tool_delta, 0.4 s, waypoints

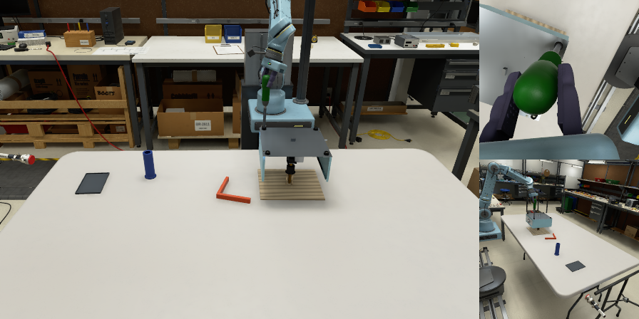R 96 422 1364, -32 93 -20, -52 0 85, 34. Base. Camera 811, 0 49 87, 100 -1 0

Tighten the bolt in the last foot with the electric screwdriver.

R499499504500500500466
